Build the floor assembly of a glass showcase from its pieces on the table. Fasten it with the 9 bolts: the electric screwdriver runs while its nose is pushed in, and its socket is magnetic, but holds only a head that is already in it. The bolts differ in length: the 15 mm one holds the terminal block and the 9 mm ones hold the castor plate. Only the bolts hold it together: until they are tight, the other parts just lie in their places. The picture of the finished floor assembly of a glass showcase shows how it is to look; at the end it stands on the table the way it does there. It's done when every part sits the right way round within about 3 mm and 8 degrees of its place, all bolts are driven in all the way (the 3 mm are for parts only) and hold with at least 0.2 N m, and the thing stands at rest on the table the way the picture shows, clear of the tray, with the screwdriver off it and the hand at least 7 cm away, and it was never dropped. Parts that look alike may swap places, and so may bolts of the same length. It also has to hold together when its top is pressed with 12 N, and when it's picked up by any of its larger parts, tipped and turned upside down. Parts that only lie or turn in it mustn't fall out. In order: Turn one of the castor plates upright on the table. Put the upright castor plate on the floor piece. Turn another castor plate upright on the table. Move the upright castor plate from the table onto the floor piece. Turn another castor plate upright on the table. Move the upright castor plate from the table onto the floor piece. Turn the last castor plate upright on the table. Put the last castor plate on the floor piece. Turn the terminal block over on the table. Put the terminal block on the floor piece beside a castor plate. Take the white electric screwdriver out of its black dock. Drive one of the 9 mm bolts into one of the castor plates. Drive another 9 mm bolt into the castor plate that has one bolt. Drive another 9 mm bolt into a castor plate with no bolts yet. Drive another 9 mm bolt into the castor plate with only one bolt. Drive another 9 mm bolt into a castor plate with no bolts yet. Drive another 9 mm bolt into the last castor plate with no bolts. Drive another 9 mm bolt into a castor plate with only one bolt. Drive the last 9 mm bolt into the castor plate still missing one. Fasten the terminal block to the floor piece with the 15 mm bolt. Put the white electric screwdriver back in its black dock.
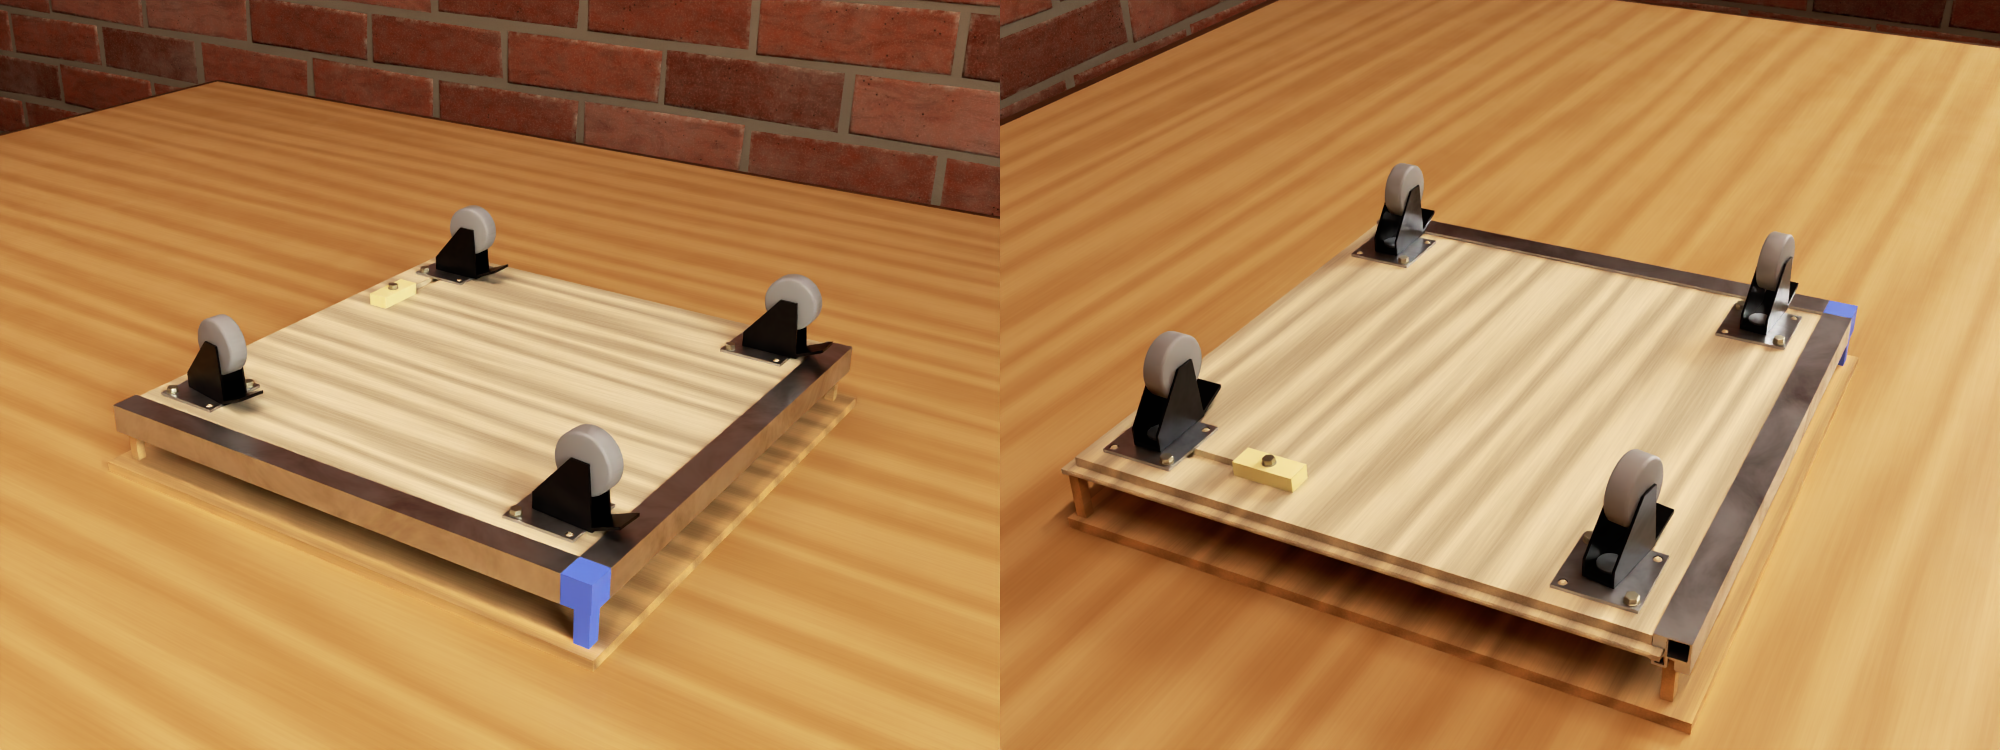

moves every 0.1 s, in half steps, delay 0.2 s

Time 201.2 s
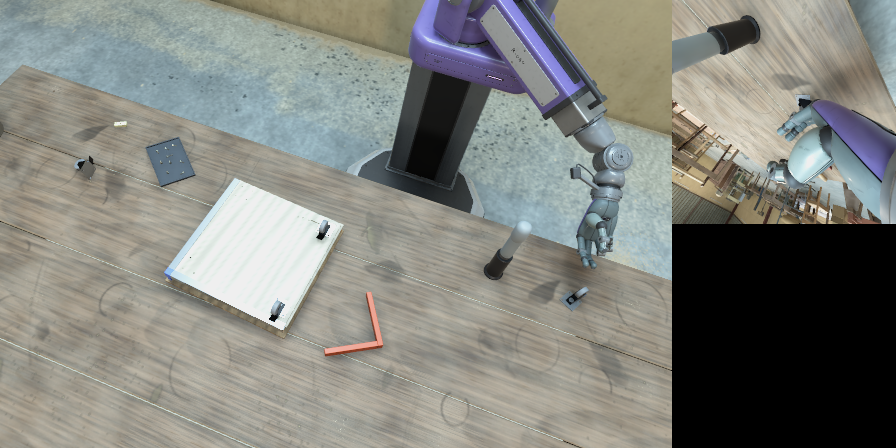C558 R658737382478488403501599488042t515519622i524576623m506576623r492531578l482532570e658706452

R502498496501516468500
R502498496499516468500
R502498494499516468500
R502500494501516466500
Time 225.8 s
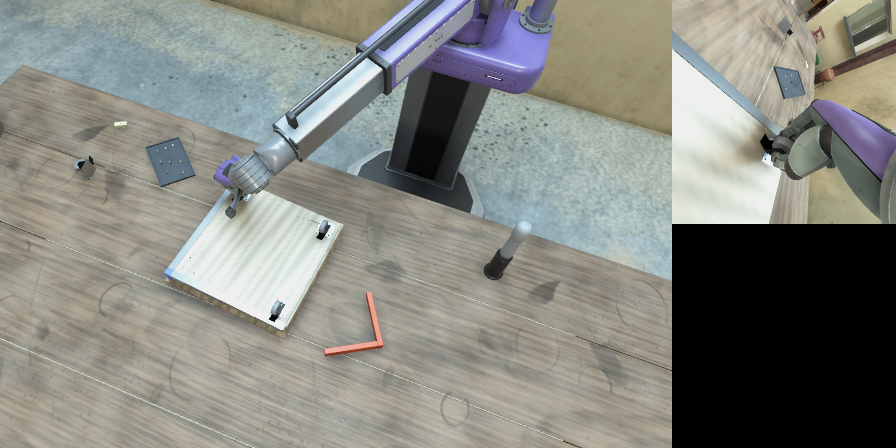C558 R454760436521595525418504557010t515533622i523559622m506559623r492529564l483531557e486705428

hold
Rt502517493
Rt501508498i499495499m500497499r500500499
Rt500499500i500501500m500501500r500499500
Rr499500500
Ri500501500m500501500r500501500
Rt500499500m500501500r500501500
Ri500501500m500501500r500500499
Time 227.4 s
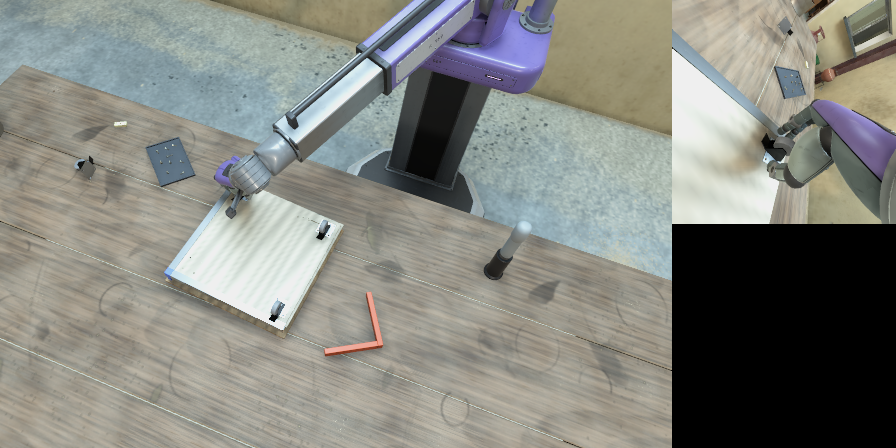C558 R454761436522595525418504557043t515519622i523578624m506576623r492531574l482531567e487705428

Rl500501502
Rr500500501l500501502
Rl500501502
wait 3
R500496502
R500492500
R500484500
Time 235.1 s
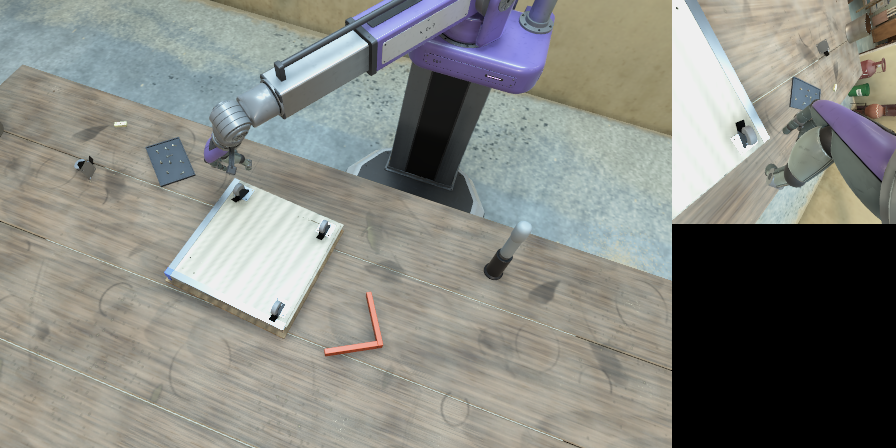C558 R452747444542587525409539514028t515516622i516581623m506537587r492532578l482532570e477688446

R487504513485468489500t501512498i501480498l501499496
R491506513485468491500t501515497i501484498m500498496r500499496l502499496
R491506515485468493500t500498501i499511501m500501503r500501503l500501502
R489506513485468493500m500501503r500501503l500501502
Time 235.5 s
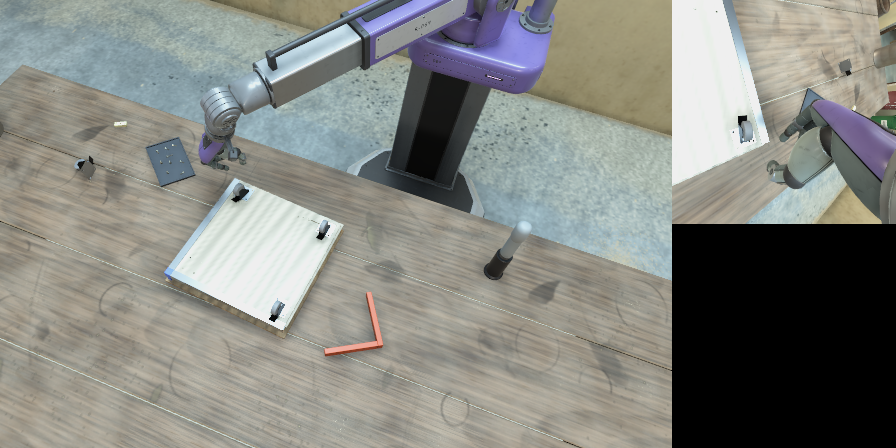C558 R450748447543586527413547488008t516525620i517561621m506534583r492531574l483531566e473688454

R489506515484466495500
R491504515484466499500m500501501r500500501l500500503
R491504517484466501500m500501501
R489504515484468501500
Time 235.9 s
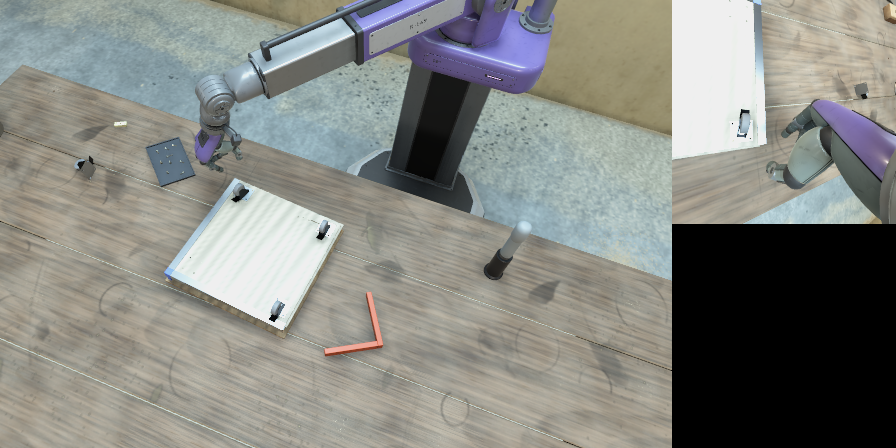C558 R447750450539588527421548461024t515518622i515577623m506536586r492531577l482532569e470689462

R489504515484466503500
R491504515484466505500
R491504517483468509500
R490506519483468511500
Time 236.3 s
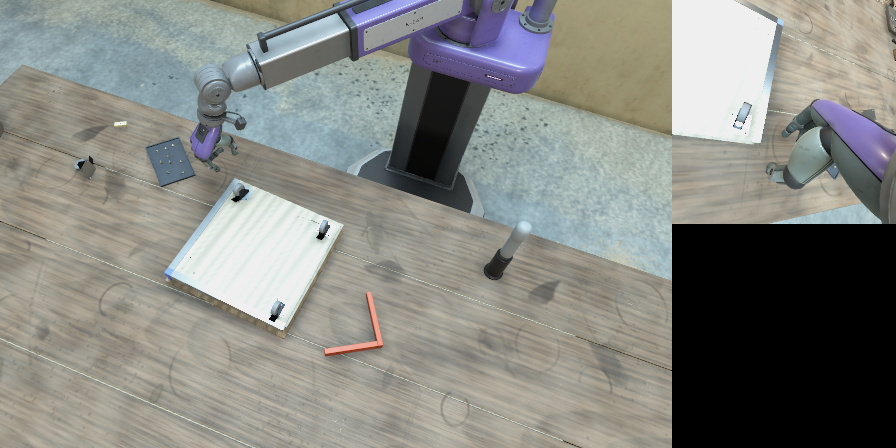C558 R444751453531592526434540437025t515517622i515578623m506536587r492531578l482532570e467690471

R491506517483468511500
R491506515485470513500
R491504517487472515500
R490504519487472517500
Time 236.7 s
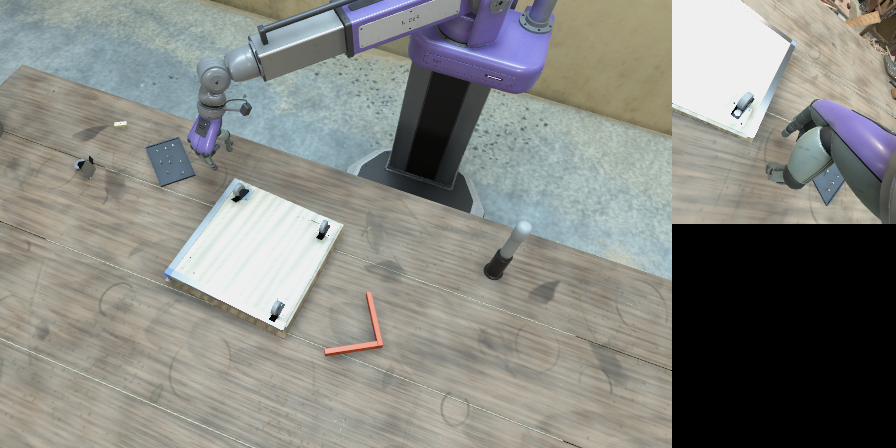C558 R441753456517596520448526419025t515517622i515578623m506536587r492531578l482532571e467693480

R493504513489478513500
R495502508491486509500
R498500504496492506500
hold
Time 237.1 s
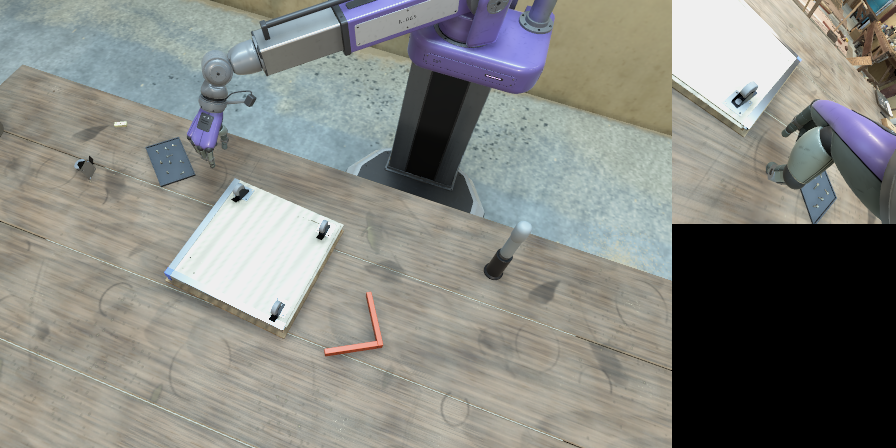C558 R439754459505599514460515409025t515517622i515578623m506536587r492531578l482532571e468695487

hold
R502500500
hold
B500499500
B502494500
B504486500
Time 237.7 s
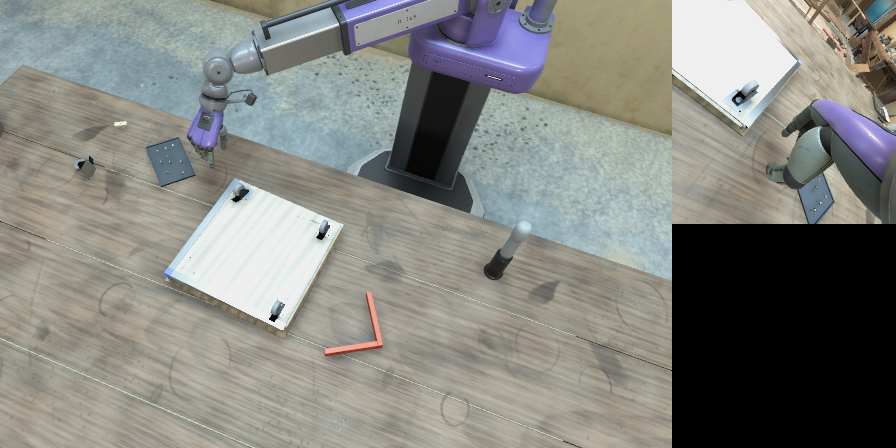C558 R439754459504599514461514409025t515517622i515578623m506536587r492531578l482532571e468696487

B507476500
B510467500
B512459500
B514453500
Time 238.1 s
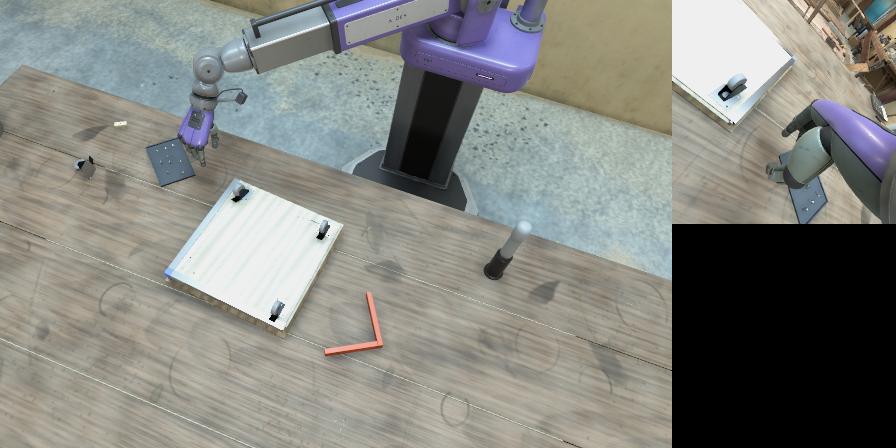C558 R429754460503599514461514409025t515517622i515578623m506536587r492531578l482532571e458696488

B516447499
B518441499
B519437500
B519435500
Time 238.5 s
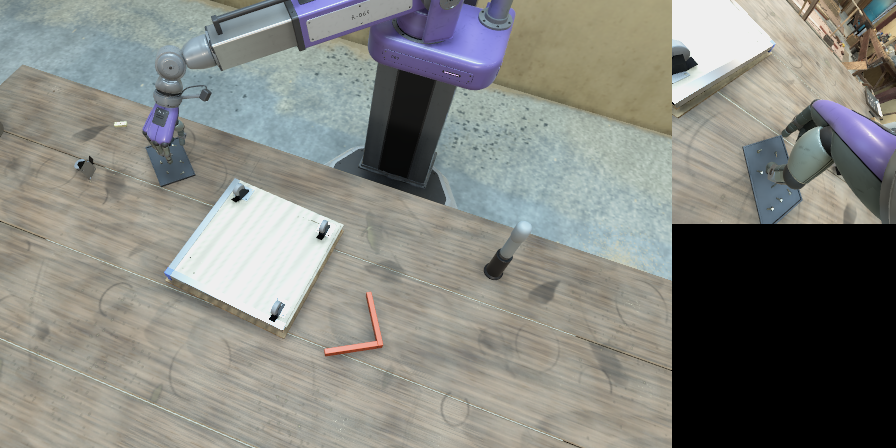C558 R405754462504599514461514409025t515517622i515578623m506536587r492531578l482532571e434696490

B519435500
B520434500
B519436499
B518438499
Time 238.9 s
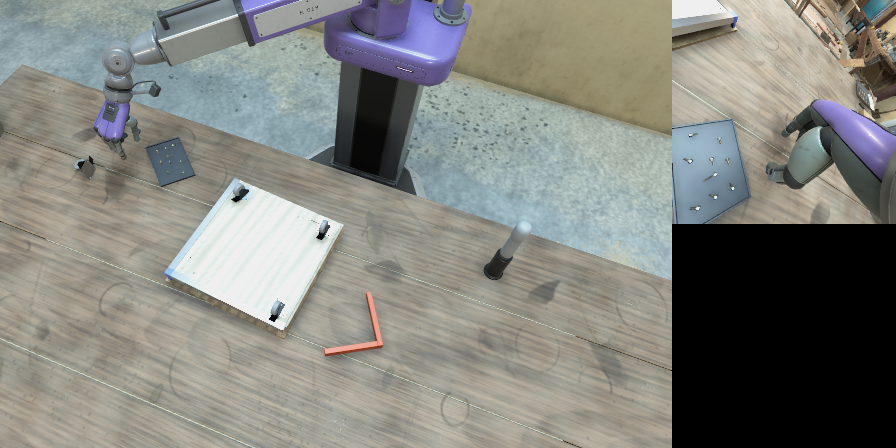C558 R375754464504599514461514409025t515517622i515578623m506536587r492531578l482532571e404696492

B517443500
B515450500
B513456500
B511463500
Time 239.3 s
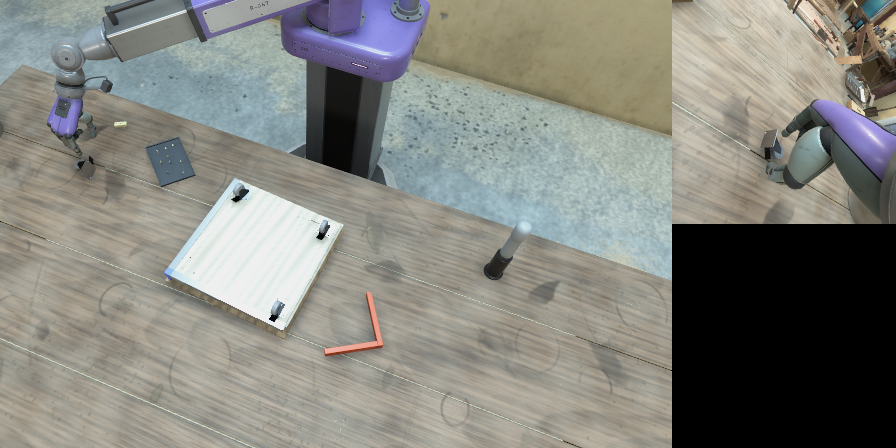C558 R349754466504599514461514409025t515517622i515578623m506536587r492531578l482532571e378696494

B509471500
B506480500
B503489500
hold
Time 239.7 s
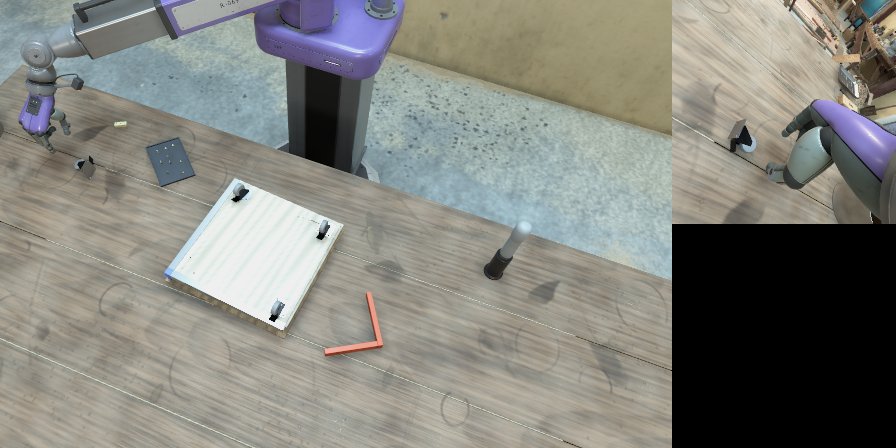C558 R335754467504599514461514409025t515517622i515578623m506536587r492531578l482532571e365696494

hold
hold
hold
hold
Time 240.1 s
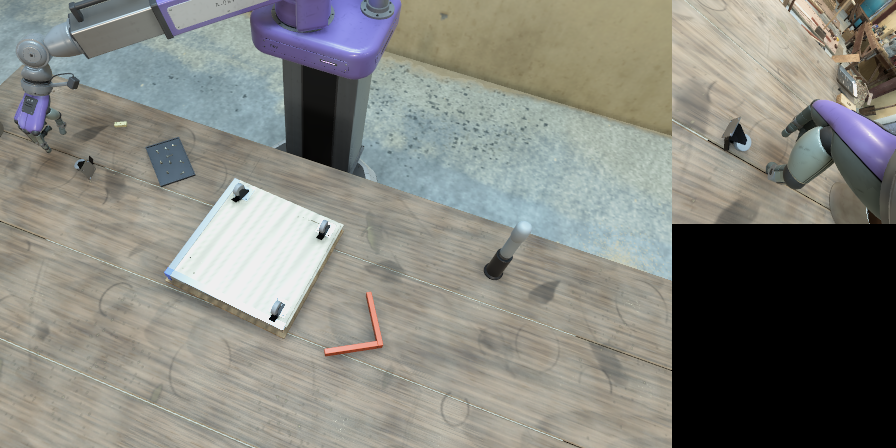C558 R335754467504599514461514409025t515517622i515578623m506536587r492531578l482532571e364696495

hold
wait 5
R504506496
R511520491500500496500
R513532487502500494500
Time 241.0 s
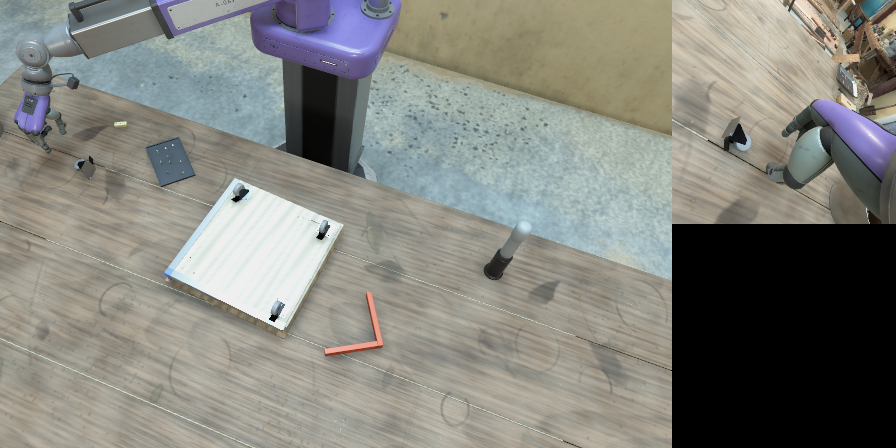C558 R335754467504599514461514409025t515517622i515578623m506536587r492531578l482532571e364696494

R511534487502500496500
R509526491500500496500
R506512497500500498500
hold
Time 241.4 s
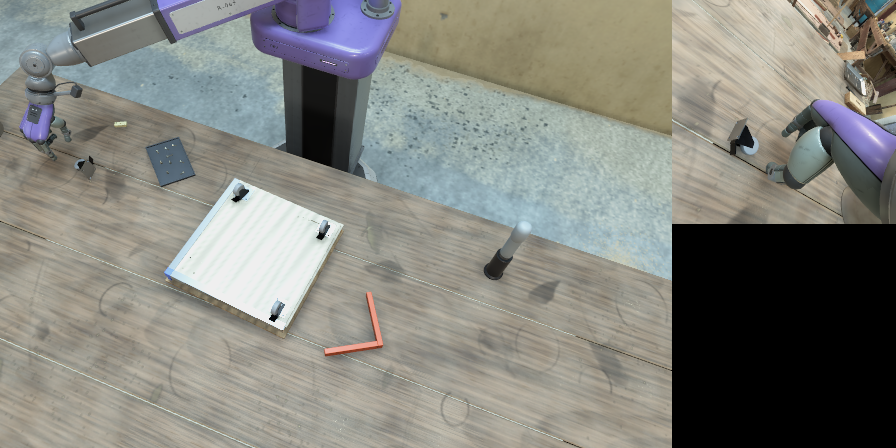C558 R337761464507599515461516409025t515517622i515578623m506536587r492531578l482532571e364702492

hold
hold
hold
R500498500
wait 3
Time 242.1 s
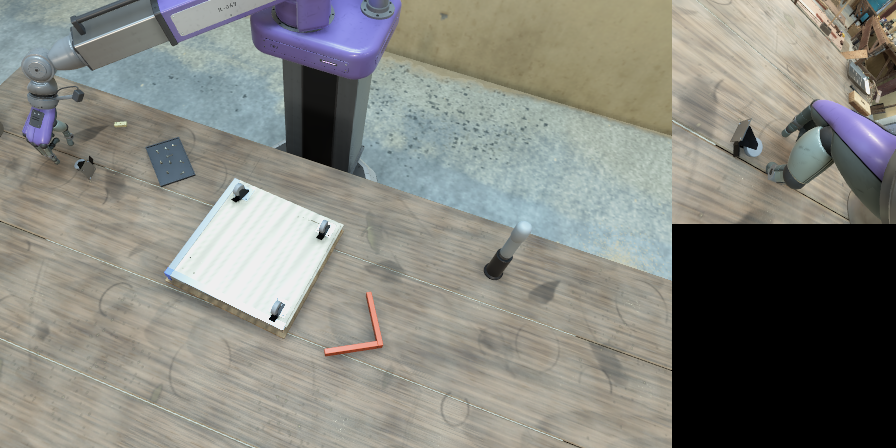C558 R337762464508599515462517409025t515517622i515578623m506536587r492531578l482532571e364702492

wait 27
R506500499
R514502497
R524510496498498500500
R531520495
R528528496
R518534500
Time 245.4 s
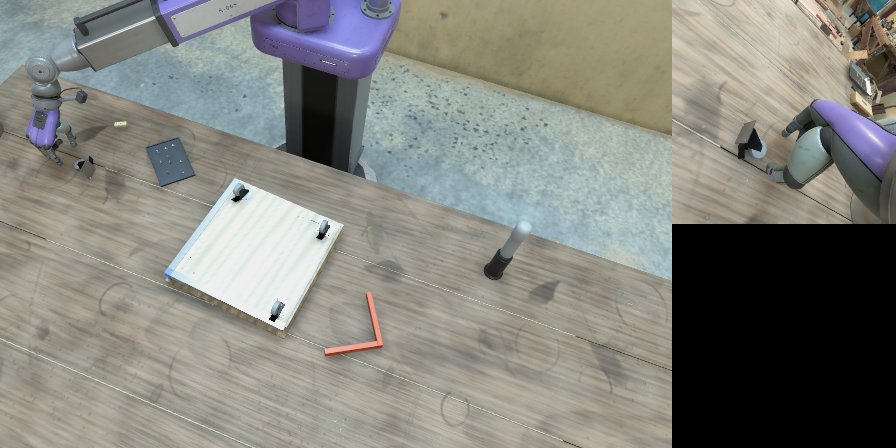C558 R341763463507599514462516409025t515517622i515578623m506536587r492531578l482532571e368704491

R508532501
R504526502
R502516504
R500508504
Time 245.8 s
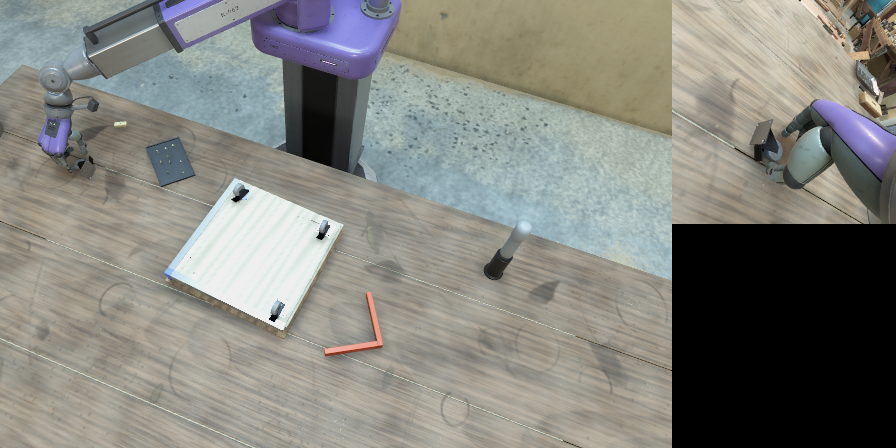C558 R344770463508599514462516409025t515517622i515578623m506536587r492531578l482532571e370710491

hold
hold
hold
hold
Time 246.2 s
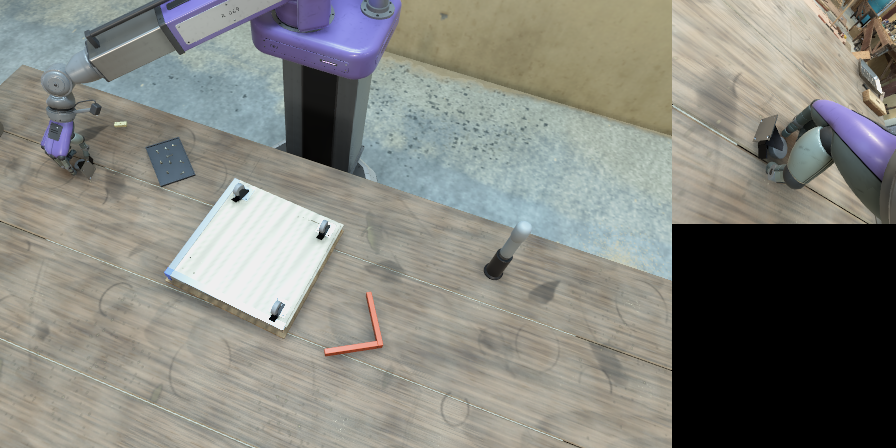C558 R344772464508599514462516409025t515518622i515578623m506536587r492531578l482532571e370711492

hold
Rt500502500
Rt500505500i500497500
Rt500505500
R502500500t500505500i500497500
Rt500504500i500494500
Rt500504500i500493500
Rt500504500i500493500
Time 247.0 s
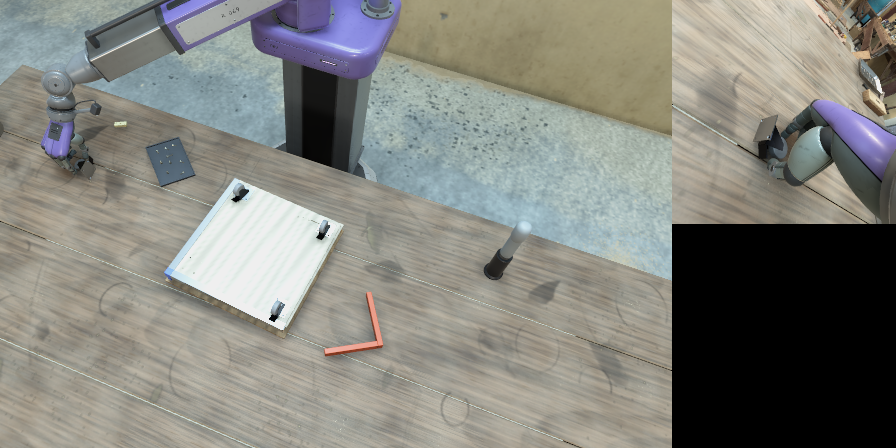C558 R344772464508599514462516409017t516523622i515574623m506536587r492531578l482532571e370711492

Rt499504499i500492499
Rt500503499i501494499
Rt501512497i502487498m500499497r500499497l500500498
Rt502520493i503480495m500498496r500499496l501499496
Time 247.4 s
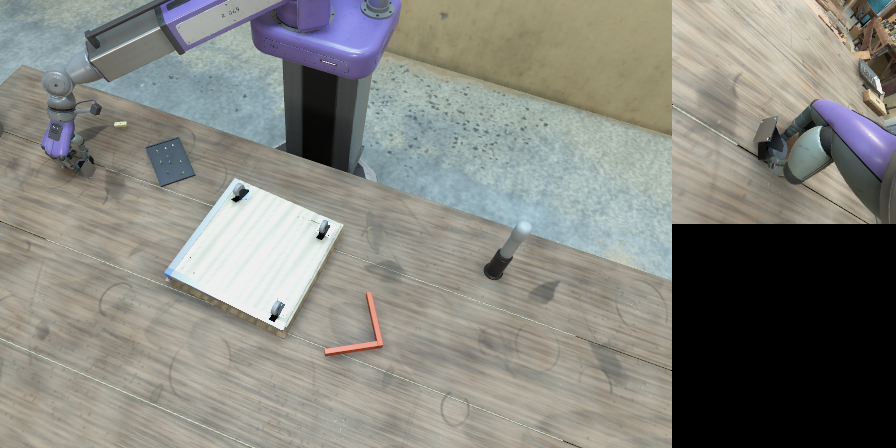C558 R344773463508599514462516409013t515525622i515568623m506536587r492531578l482532571e370711492

Rt502523492i503478495m500498496r500499496l502499496
Rm500498496r500499496l502499496
Rt502521493m500498496r500499496l501499496
Ri503477494m500499496r500499496l501499496
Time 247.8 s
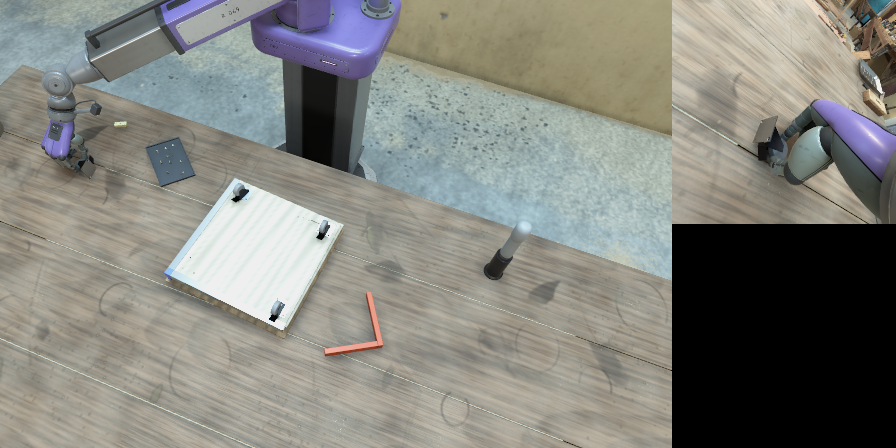C558 R344773464508599514462516409009t515527622i515568623m506534582r492530574l483531566e370711492

Rm501499496r500499496l501499496
Rm501499496r500499496l501500497
Rm500499496r500499496
Rm500499496r500499496l500501499
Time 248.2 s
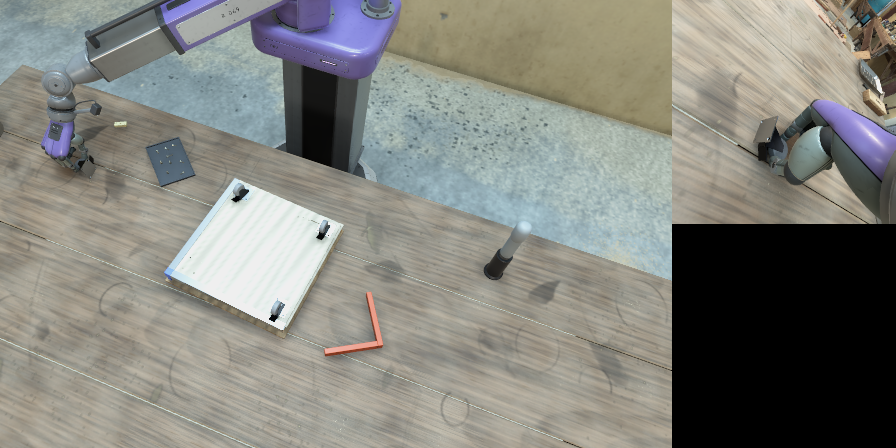C558 R344773464508599514462516409009t515526622i515567623m507533577r492529570l484529561e370711492

R500496500m500499496r500499496l500501499
R500492500m500500496l500501499
R502482500r500500497l500501499
R502468500500498502500m500500497l500501499
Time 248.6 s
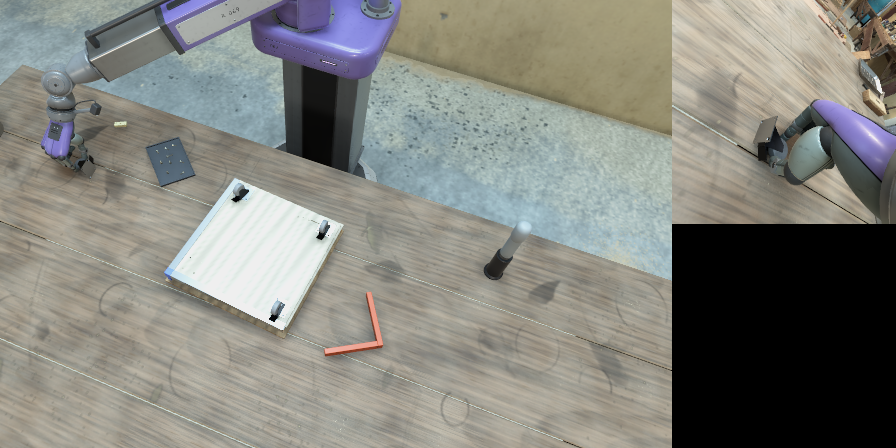C558 R344772463508599514462516409008t515526622i515567623m507532573r492528566l484530558e370711492

R500460500500494502500m500500498
R500464500502488500500r499501498
R500474500506480501500
R502488496508472503500
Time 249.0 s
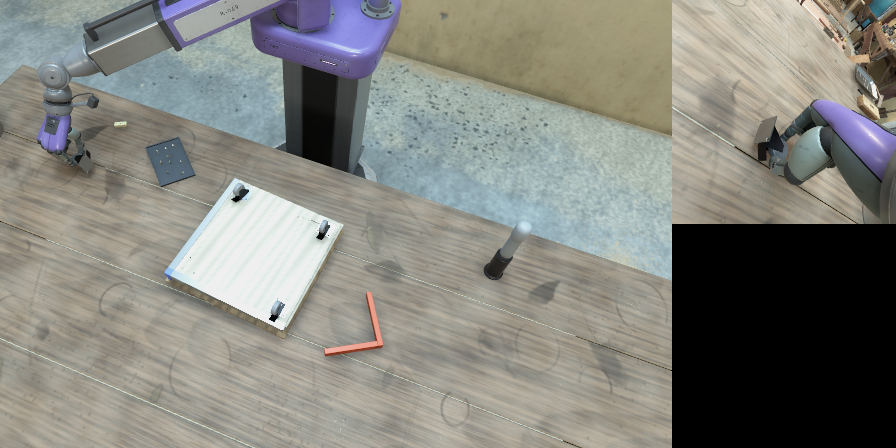C558 R344765463506599515466516407009t515526622i515567623m507532570r492528565l483531557e370705492

R504498494510466503500
R505502492510466503500
R503500492508466503500
R502500494508464501500
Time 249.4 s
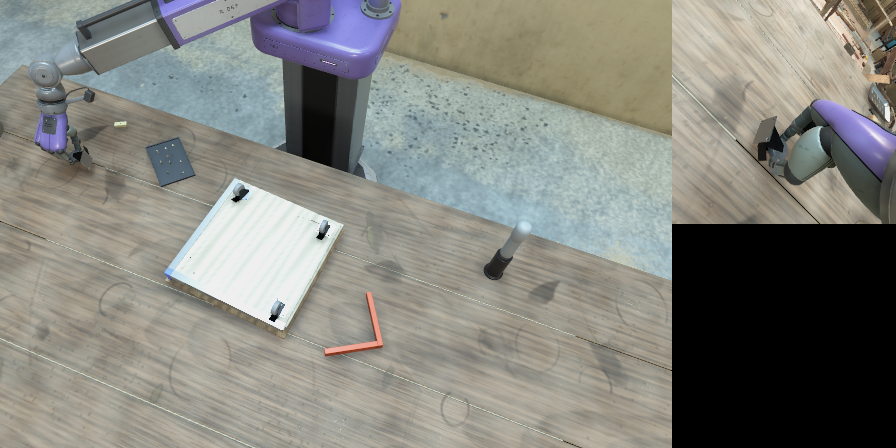C558 R344764463499598522488522403009t515526622i515567623m507532570r492529564l483531557e367703488

R502500496508464501500
R504500498506464501500
R504500496506464501500
R504500496506464501500
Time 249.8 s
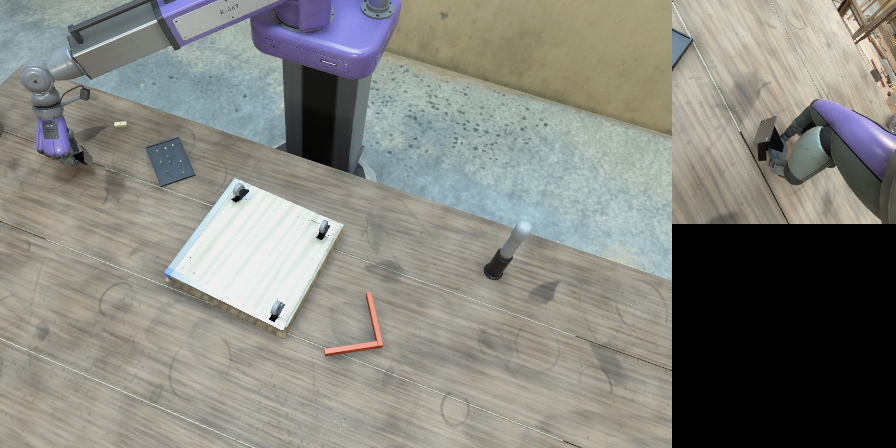C558 R344764462492596526514527405009t515526622i515567623m507532570r492529564l483531557e364703484

R504500496504466498500
R504502496504466498500
R502502496504464498500
R504500498504464498500
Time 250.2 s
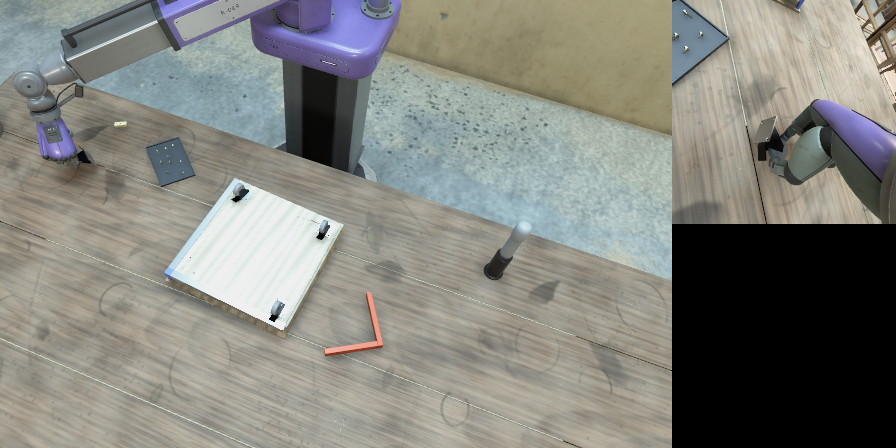C558 R345765461485595526539530413009t515526622i515567623m507532570r492529564l483531557e361703480

R504498496502464498500
R504500496502464496500
R504500496502464496500
R504500496502466496500
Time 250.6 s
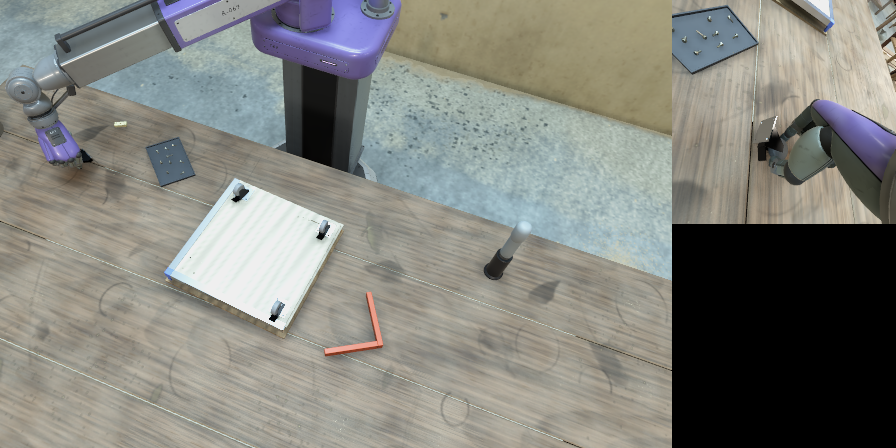C558 R345765460479595523561531427009t515526622i515567623m507532570r492529564l483531557e358703476

R504500498501466494500
R502500500501464494500
R502500498499464494500
R504500498499466494500
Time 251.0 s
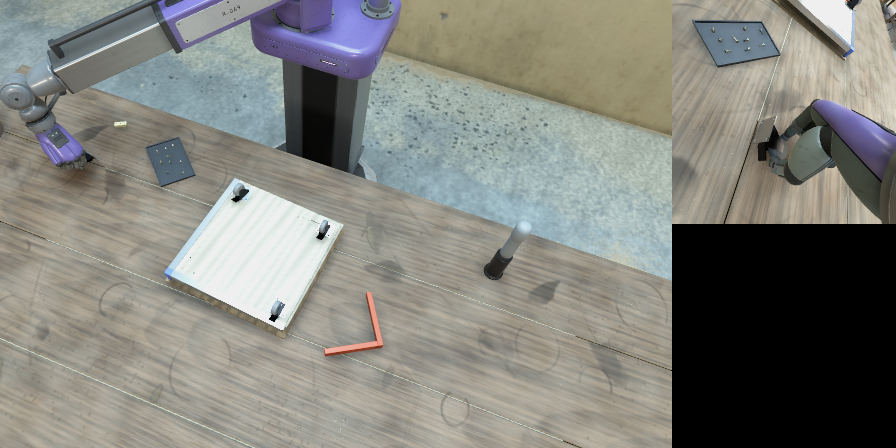C558 R346766459477596518579529447009t515526622i515567623m507532570r492529564l483531557e355704473

R504500498499466492500
R502500498499464492500
R500500498497464492500
R502500498497466490500
